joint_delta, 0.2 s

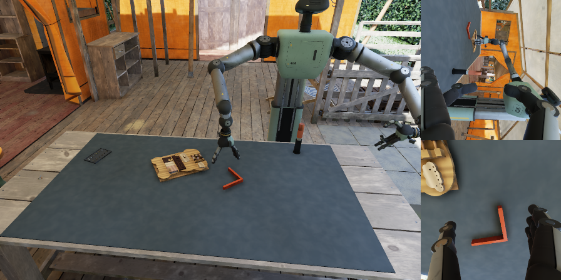R joints 68 58 -98 78 -57 -6 -11, 525 -436 93, 7 2 -100, -49 87 -2, 126, tips 0 -76 145, 23 74 146, 0 74 146, -23 74 147. L joints 48 66 -91 54 -2 102 -136, 449 409 270, -1 -100 0, 0 0 100, 43, tips 0 31 129, 23 -100 131, 0 -30 130, -23 -102 129. Torso joints 869. Base. Camera 1807 -402 987, -85 -8 -52, -9 100 0

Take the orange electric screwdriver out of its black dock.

R501501500503499499500500t500500500i500500499m500500500r500501500 L500500500500500500500501t500501500i500497497m500500500r500500500 B500500500
